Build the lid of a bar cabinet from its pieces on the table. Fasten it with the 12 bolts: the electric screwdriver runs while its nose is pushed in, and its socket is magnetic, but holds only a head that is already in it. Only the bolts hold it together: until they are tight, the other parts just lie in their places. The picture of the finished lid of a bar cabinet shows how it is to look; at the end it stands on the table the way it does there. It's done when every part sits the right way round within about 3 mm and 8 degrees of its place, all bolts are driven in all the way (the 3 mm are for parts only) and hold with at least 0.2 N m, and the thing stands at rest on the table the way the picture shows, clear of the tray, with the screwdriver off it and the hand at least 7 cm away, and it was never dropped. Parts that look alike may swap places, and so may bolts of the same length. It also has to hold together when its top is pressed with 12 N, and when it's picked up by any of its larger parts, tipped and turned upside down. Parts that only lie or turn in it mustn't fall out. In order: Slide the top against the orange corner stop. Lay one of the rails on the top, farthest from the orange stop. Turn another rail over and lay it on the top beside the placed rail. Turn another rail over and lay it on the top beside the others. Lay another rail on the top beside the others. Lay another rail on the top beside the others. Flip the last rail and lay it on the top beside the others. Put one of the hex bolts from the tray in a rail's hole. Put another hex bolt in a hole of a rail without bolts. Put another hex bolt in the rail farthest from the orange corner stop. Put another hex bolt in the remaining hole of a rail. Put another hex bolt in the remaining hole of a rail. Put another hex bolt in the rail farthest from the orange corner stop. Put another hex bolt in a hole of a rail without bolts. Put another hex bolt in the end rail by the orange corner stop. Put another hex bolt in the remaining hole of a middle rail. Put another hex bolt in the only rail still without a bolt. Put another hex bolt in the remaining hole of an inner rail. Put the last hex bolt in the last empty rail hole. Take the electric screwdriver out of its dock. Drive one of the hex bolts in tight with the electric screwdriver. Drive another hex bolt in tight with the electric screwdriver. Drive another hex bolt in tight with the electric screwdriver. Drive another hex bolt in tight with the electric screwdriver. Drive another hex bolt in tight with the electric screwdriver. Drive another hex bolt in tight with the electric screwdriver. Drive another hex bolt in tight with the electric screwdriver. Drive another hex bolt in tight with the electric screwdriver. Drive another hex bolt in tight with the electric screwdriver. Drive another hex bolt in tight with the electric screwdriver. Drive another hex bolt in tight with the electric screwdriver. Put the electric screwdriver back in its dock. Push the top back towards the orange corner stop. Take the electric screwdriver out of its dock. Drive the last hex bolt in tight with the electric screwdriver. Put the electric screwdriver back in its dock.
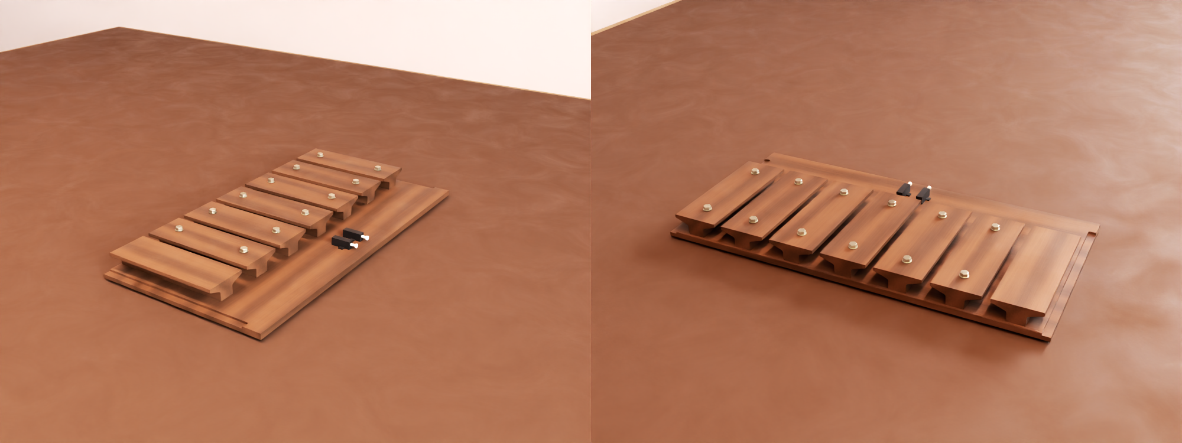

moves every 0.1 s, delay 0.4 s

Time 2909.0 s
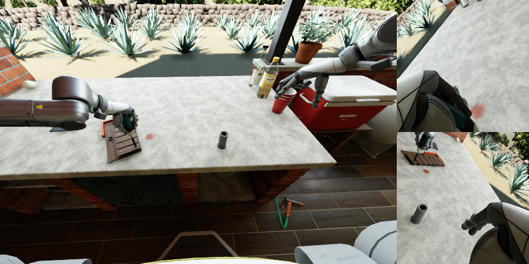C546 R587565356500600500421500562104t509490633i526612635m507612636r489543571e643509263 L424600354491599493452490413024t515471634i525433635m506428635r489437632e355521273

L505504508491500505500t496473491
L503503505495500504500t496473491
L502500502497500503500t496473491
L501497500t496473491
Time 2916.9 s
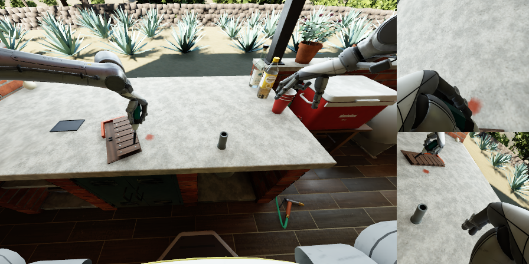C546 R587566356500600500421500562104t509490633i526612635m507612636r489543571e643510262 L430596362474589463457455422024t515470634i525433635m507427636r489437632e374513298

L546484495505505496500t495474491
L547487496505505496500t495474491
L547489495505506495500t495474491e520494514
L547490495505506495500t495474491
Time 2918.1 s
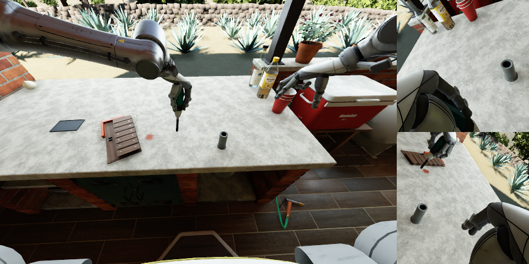C546 R587566356500600500421500562104t509490633i526612635m507612636r489543571e643509262 L480576359483597485436478426024t515470634i525433635m507427636r489437632e393502309

L548498496505506495500t495474491
L548498495505506495500t495474491
L544501495505505495500t495474491
L534507495505504496500t495474491e525512512
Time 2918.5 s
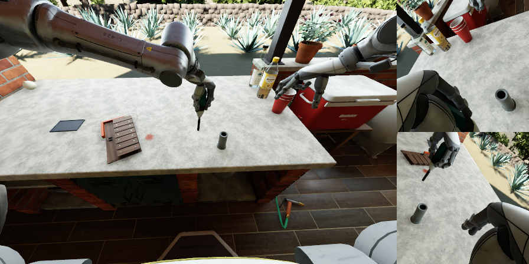C546 R587566356500600500421500562104t509490633i526612635m507612636r489543571e642509262 L505575357490599495428489431024t515470634i525433635m507427636r489437632e405503316

L522511497504502497500t495474491
L509512498502501498500t495474491m499515494
L500509499t495474491
Lt495474491
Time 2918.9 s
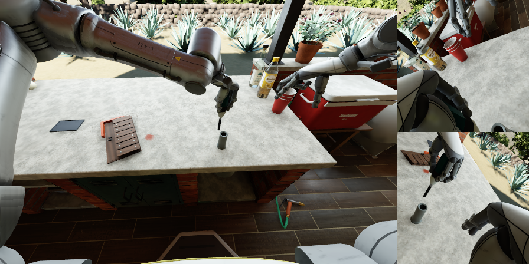C546 R587565356500600500421500562104t509490633i526612635m507612636r489543571e642509262 L525576356496600502422498437024t515470634i525433635m507427636r489437632e419505322

Lt495474491
Lt495474491
Lt495474491
Lt495474491
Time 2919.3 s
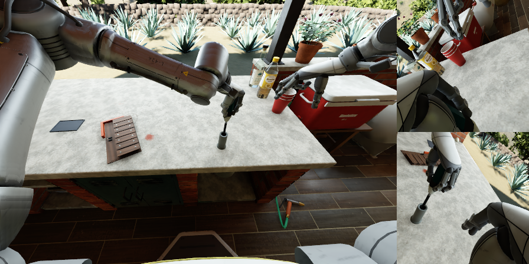C546 R587566356500600500421500562104t509490633i526612635m507612636r489543571e642509262 L529581356498600505421501439024t515470634i525433635m506427636r489437632e423510325

Lt495474491
Lt495474491
Lt495474491
Lt495474491
Lt495474491
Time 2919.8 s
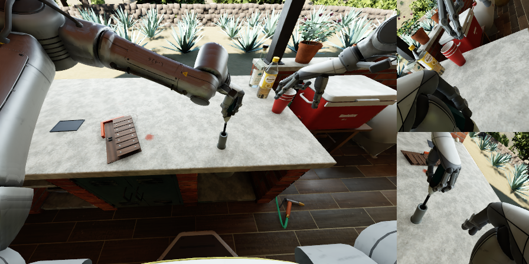C546 R587566356500600500421500562104t509490633i526612635m507612636r489543571e642509262 L529581356498600505421501438024t515470634i525433635m506427636r489437632e423510325

Lt495474491
Lt495474491
Lt495474491
Lt495474491
Lt495474491
Lt495474491
Lt495474491
Lt495474491
Lt495474491
L500500499t494474491
L500504499501500501500t494474491r500500499
L500510499t494474491
L500517499t494474491
L500524499t494474491e504517507
L499528498t494474491
L498527498t494474491
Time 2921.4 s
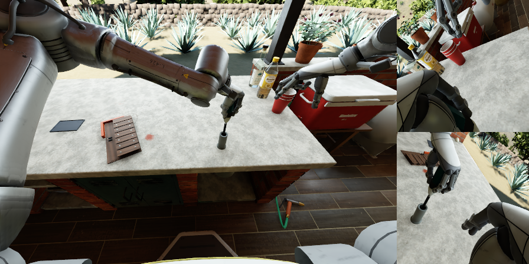C546 R587566356500600500421500562104t509490633i526612635m507612636r489543571e642509262 L530583356497600506421501439024t515470634i525433635m506427636r489437631e424511325

L498524498t494474491
L499518499t494474491
L499512499t494474491
L499505499t494474491
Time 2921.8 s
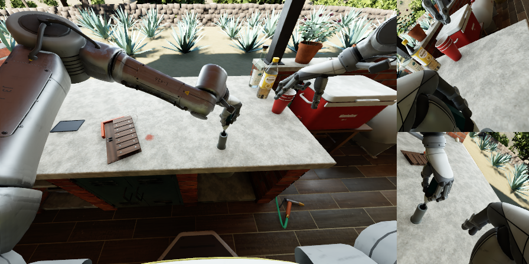C546 R587566356500600500421500562104t509490633i526612635m507612636r489543571e642509262 L530593356497600505421501438024t515470634i525433635m506427636r489437631e425519328

L499501499t494474491
Lt494474491
Lt494474491
Lt494474491
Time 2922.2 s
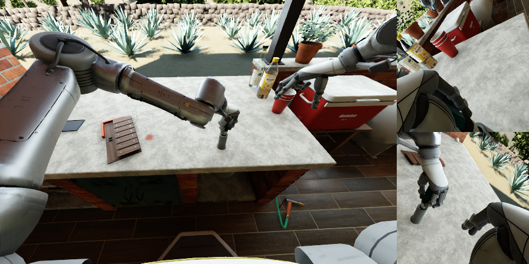C546 R587566356500600500421500562104t509490633i526612635m507612636r489543571e642510262 L530602356497600505421501438024t515470634i525433635m506427636r489437631e425526330

Lt494474491
L499500498t494474491
L499502498t494474491
L500502499t494474491
L500502499t494474491
L499502499t494474491
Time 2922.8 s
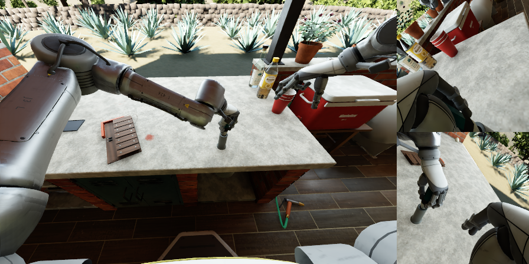C546 R587566356500600500421500562104t509490633i526612635m507612636r489543571e642510262 L530603356497600506421501438024t515470634i525433635m506427636r489437631e425527330

L498502499t494474491
L499501499t493474491
L499498499t493474491
Lt493474491
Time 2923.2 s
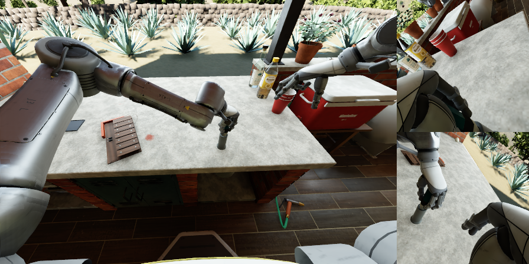C546 R587566356500600500421500562104t509490633i526612635m507612636r489543571e642509262 L530605356497600505421501438024t515470634i525433635m506427636r489437631e425529330

Lt493474491
Lt493474491r500500501
Lt493474491
Lt493474491
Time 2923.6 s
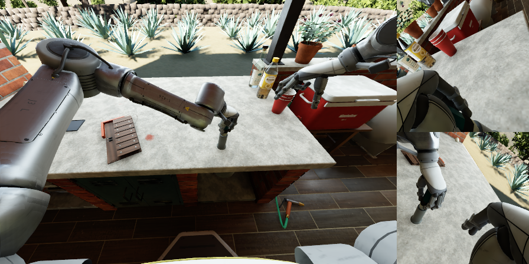C546 R587566356500600500421500562104t509490633i526612635m507612636r489543571e642509263 L530605356497600505421501438024t515470634i525433635m506427636r489437631e425529331

Lt493474491
Lt493474491
Lt493474491
L499499499t496477493i499511496m500513495
Lt497489497i499505498m500506498
Lt500501500i499500500m499500500
Li499499500m500499500r500499500
Li500499500
Lt500500499i500499500m500499500r500498500
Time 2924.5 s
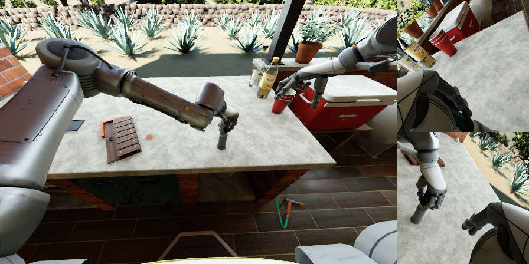C546 R587566356500600500421500562104t509490633i526612635m507612636r489543571e642509262 L530605356497600505421501438024t515470634i525434635m506427636r489436632e425529331

Lt500501500i500498500m500498500r500497500
Lt499505500i500493500m500495500r500493500
Lt499507500i500488500m500492499r500490500
Lt499509500i500487500m500491499r500485500
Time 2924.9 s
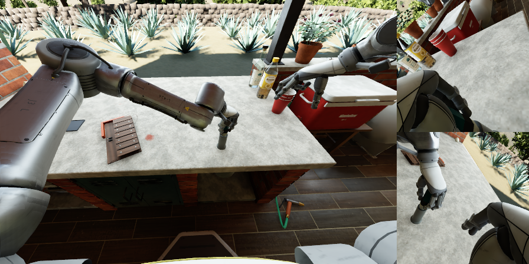C546 R587566356500600500421500562104t509490633i526612635m507612636r489543571e642510262 L530605356497600506421501438028t515473634i525432635m506426636r489436632e425529331

Lt499509500i500488500m501490500
Lt498510500i500490500m501490500r500487500
Li500493500r500489499
Li500496500m500497500
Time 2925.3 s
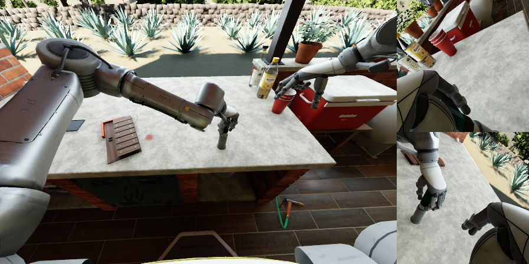C546 R587566356500600500421500562104t509490633i526612635m507612636r489543571e642509262 L530605356497600506421501438039t514477634i525424635m506420636r488428632e425529331

Lm499500500
Lm500501500r500499500
hold
hold
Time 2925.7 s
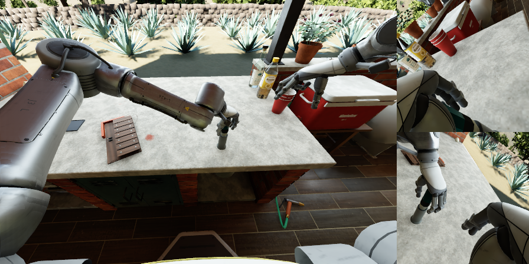C546 R587566356500600500421500561104t509490633i526612635m507612636r489543571e642509262 L530605356497600506421501438063t512489634i525410635m507408635r488411632e425529331

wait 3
L499496500
L499491500
L499481498
L498471497
L498460499
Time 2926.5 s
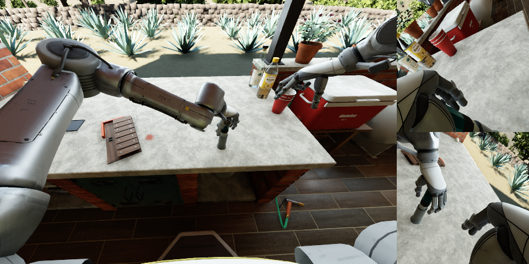C546 R587566356500600500421500562104t509490633i526612635m507612636r489543571e642509262 L530605356497600506421501438065t512490634i525409635m507408635r488408631e425529331

L499451500e501461489
L499453500
L500460499
L500471499
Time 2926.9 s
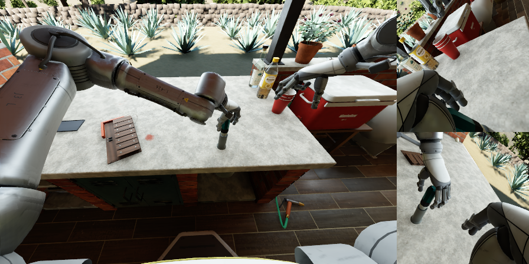C546 R587566356500600500421500561104t509490633i526612635m507612636r489543571e642509262 L529595356497600506421501438065t512490634i525409635m507408635r488408631e424524329

L500482499
L499490499
L499496499
hold
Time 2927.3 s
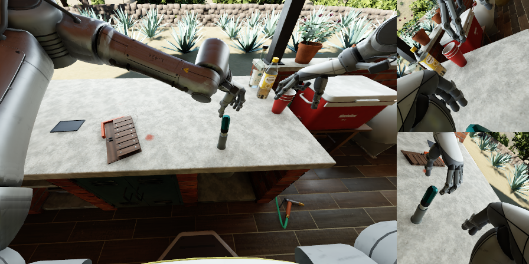C546 R587566356500600500421500561104t509490633i526612635m507612636r489543571e642510263 L530577356497600506421501439065t512490634i525409635m507408635r488408631e424509325

hold
hold
hold
hold
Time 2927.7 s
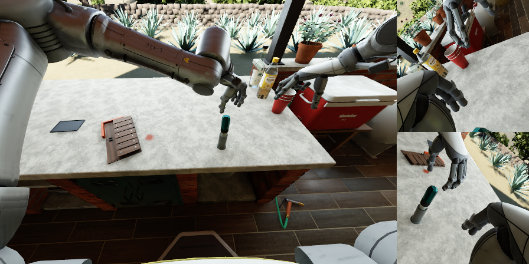C546 R587566356500600500421500561104t509490633i526612635m507612636r489543571e642509263 L530574356497600506421501438065t512490634i525409635m507408635r488408631e424506323

hold
hold
hold
hold
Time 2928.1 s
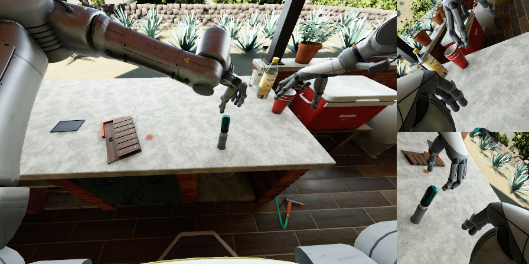C546 R587566356500600500421500562104t509490633i526612635m507612636r489543571e642510262 L530574356497600506421501438065t512490634i525409635m507408635r488408631e424506323

hold
hold
hold
hold
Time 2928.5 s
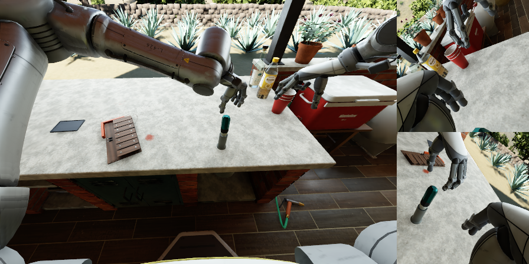C546 R587566356500600500421500562104t509490633i526612635m507612636r489543571e642510262 L530574356497600506421501438065t512490634i525409635m507408635r488408631e424506323

done
